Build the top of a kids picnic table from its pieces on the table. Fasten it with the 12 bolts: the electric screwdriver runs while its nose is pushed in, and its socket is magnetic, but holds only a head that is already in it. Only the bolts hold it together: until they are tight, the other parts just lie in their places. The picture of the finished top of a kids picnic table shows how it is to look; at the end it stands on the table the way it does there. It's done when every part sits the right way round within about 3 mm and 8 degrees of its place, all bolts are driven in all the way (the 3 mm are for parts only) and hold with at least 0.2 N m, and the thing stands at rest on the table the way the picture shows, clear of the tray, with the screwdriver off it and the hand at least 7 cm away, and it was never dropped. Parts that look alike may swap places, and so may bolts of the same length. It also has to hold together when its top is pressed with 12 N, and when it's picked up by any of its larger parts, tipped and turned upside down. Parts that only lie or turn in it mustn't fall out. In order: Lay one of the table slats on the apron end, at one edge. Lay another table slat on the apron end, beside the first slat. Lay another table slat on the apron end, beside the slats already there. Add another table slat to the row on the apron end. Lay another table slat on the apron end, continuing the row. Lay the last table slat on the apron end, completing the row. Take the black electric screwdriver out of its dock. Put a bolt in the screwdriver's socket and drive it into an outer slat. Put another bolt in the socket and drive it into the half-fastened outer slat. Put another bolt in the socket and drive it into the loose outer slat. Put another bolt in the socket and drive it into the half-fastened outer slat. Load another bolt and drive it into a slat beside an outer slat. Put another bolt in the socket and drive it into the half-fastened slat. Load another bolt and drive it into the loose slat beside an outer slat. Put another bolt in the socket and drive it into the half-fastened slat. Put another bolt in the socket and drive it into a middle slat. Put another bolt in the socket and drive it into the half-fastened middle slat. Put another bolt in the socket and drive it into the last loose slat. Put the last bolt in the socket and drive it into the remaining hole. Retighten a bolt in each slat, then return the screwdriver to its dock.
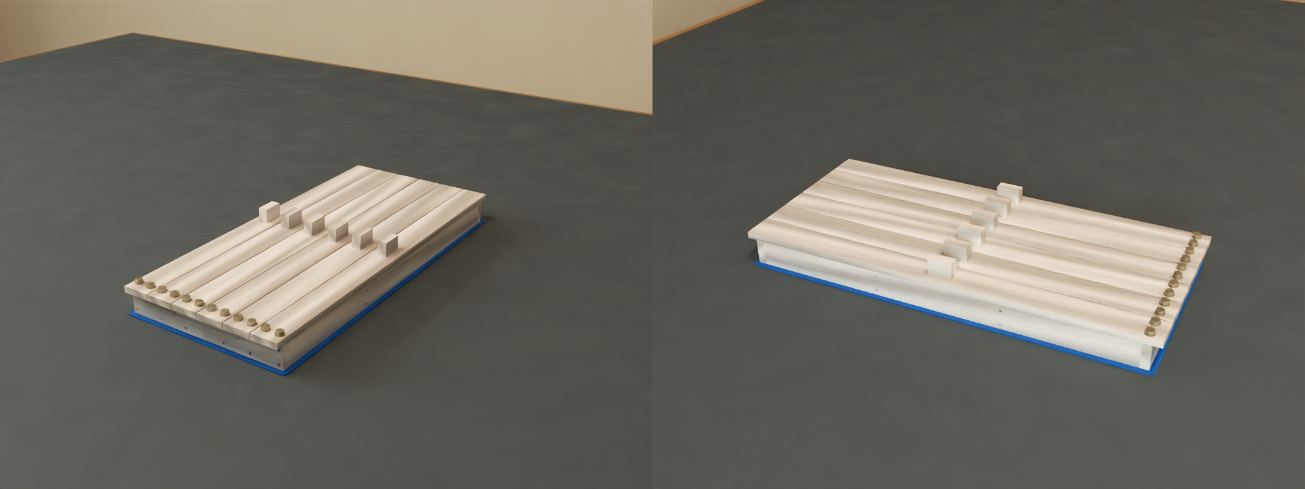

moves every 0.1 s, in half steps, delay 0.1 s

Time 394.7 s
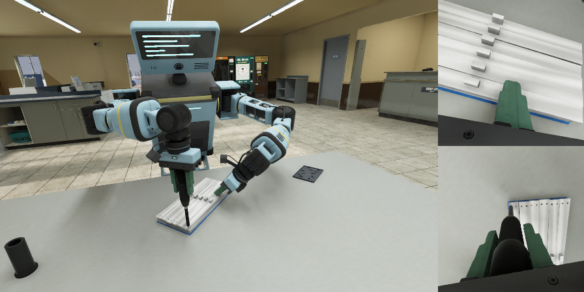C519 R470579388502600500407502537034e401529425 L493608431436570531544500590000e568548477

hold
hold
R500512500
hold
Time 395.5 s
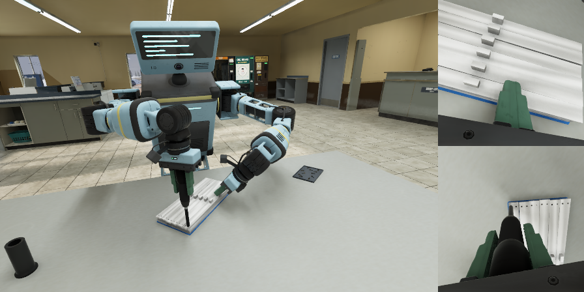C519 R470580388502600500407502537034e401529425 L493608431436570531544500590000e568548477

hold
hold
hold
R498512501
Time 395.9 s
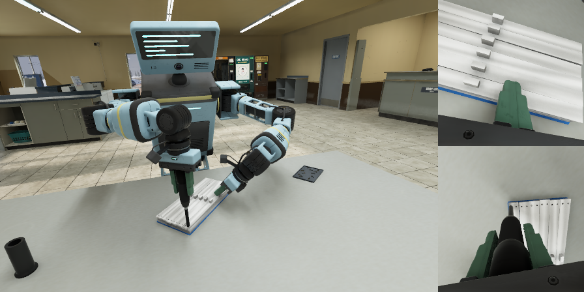C519 R470580388502600500407502537034e402529425 L493608431436570531544500590000e568548477

hold
hold
hold
R499512498
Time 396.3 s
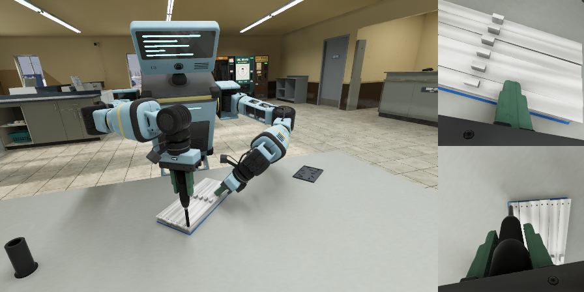C519 R470580388502600500407502537034e401529425 L493608431436570531544500590000e568548477

hold
hold
R498512501
hold
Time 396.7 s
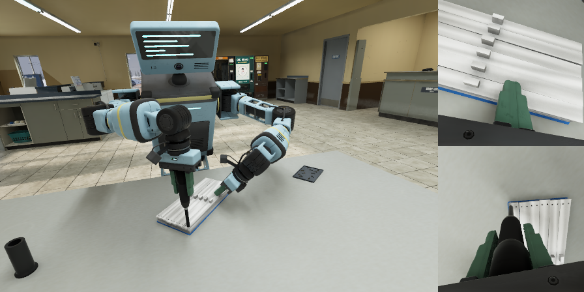C519 R470580388502600500407502537034e401530425 L493608431436570531544500590000e568548477

hold
R499512498
hold
hold
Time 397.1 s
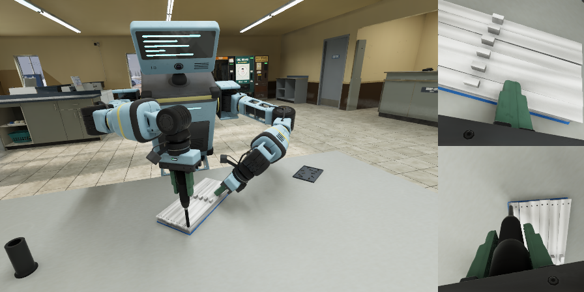C519 R470580388502600500407502537034e401530425 L493608431436570531544500590000e568548477

R498512501
hold
hold
hold
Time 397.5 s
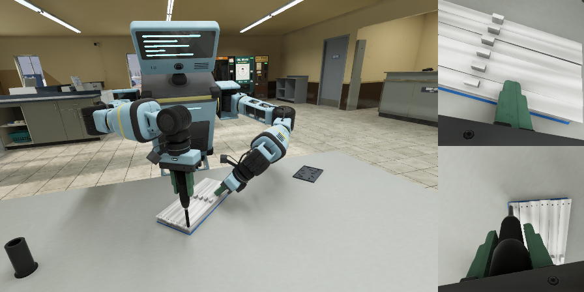C519 R470580388502600499407502537034e401530425 L493608431436570531544500590000e568548477

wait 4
Re504538500
hold
hold
hold
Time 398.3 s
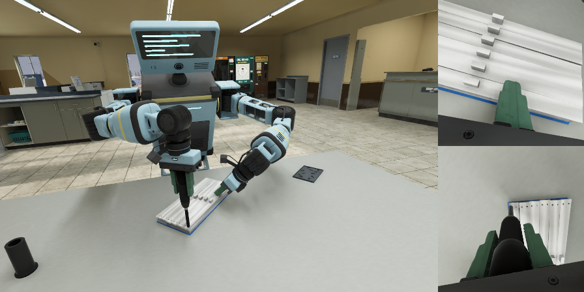C519 R470580388502600499407502537034e402534425 L493608431436570531544500590000e568548477

hold
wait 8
R499508498
R499502498
R498488501
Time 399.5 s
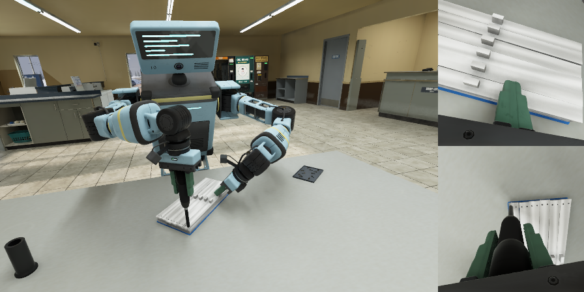C519 R470580388502600500407502537034e402534425 L493608431436570531544500590000e568548477

R498476501
R494460506501500502500 L500496500
R492448509501500502500 L503484501
R492456509501500502500 L513464507498498497500
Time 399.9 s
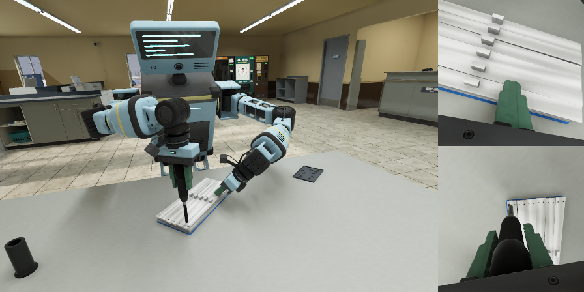C519 R469574389501600500407501537034e402531425 L493608431436570531544500590000e568548477

R494470506 L529450511497498495500
R497484502 L554458518495496491500
L575476527495496487500
L589492535494494485500e551470558
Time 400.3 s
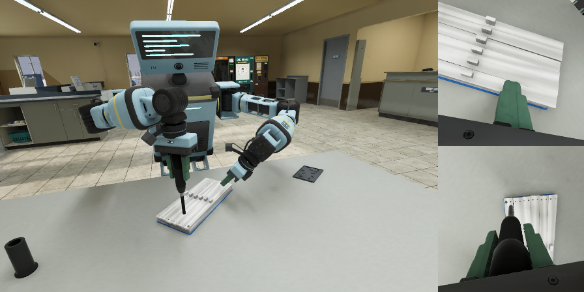C519 R468569389501600500407500537034e401528425 L501599434439575527542501591000e574542481

L593502535493494483514
L596506536492494482507
L597506537493494483500
L597506537493494483500
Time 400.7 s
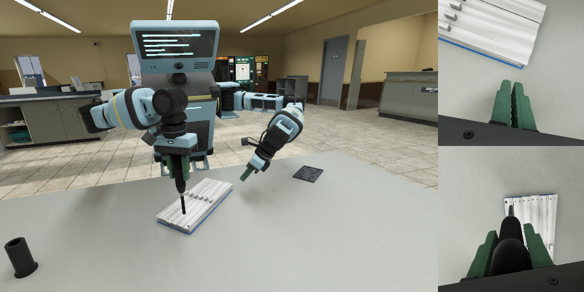C519 R468569390501600501407500537034e401528425 L522599442448583520538501593004e584537495

L595508538495494482500e531484567
L595508538495494482500
L597506537494494481504
L597506537494494481500
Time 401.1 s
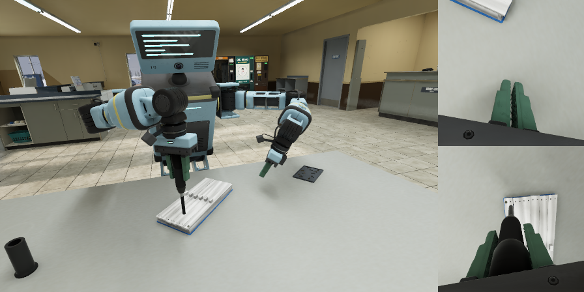C519 R468569389501600501407500537034e401528425 L543601450458590514533501594004e592534511

L599506536495494482500
L597506537495494482500
L598506539496494481503
L598506539496494481500
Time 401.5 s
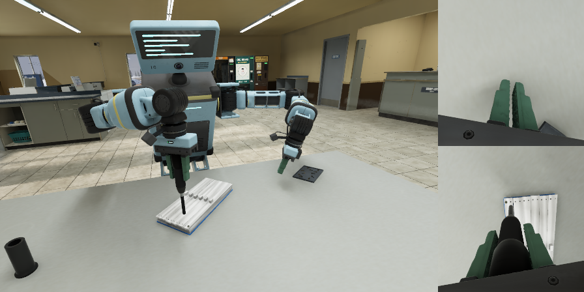C519 R468569390501600501407500537034e401528425 L564602459471595508529501596008e595534527

L597506537496494481500
L597504537495494480500
L599504536495492480500
L599504538496492481500
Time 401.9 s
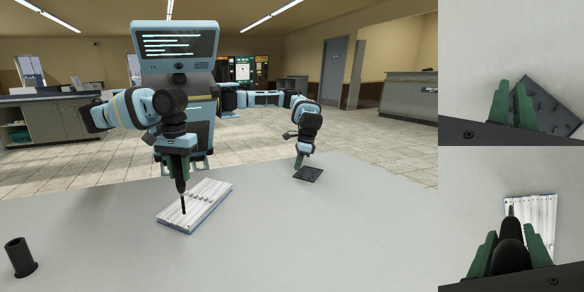C519 R468569390501600501407500537034e401528425 L585603467484599503524501597008e596534539

L597504537495494482500
L586512534496496484500
L570526527497496486505
L545532518499496489500
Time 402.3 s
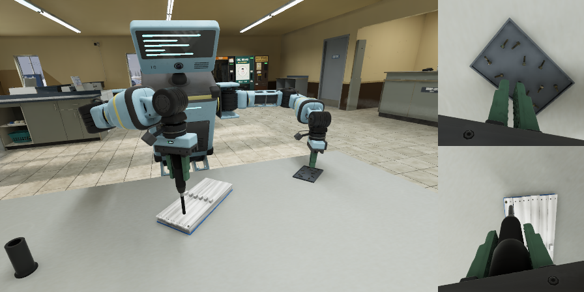C519 R468569390501600501407500537034e401528425 L605605475496600500520501598008e596534549

L519528510
L504516503499500498497
L500506500
hold
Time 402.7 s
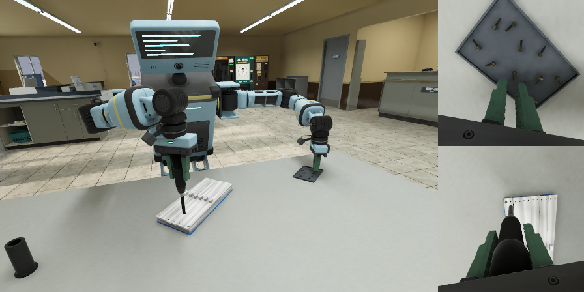C519 R468569390501600501407500537034e401528425 L609610476500600499518501598010e595535550

hold
hold
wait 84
L500504500500506500500
L500506500500514500504
